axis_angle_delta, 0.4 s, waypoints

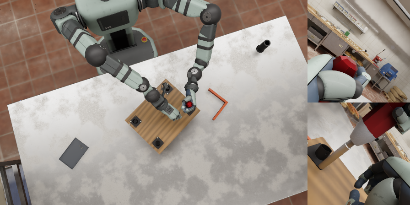R 632 144 166, 20 12 -97, 82 53 23, 0, tips 15 31 91, 16 48 92, 5 36 62, -8 33 55. L 634 157 296, 34 -94 9, -94 -34 -7, 0, tips 30 -55 86, 16 -29 60, 4 -28 60, -8 -25 56. Base. Camera 723 6 1418, -15 5 -99, 32 95 0

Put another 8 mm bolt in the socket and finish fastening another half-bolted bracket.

right position: 0.0 0.0 0.0; rotation: 0.44 0.23 -0.87 0.9; thumb: 0.0 0.0 0.0; index: 0.0 -0.1 0.0; middle: 0.0 0.0 -0.1; ring: 0.0 0.0 -0.1
left position: 0.1 0.2 3.0; rotation: -0.91 0.41 0.08 0.3; thumb: -0.2 -0.4 -0.3; index: 0.2 -0.9 -1.5; middle: 0.0 -1.0 -1.1; ring: 0.0 -1.0 -1.2
base: 0.1 0.0 -0.1
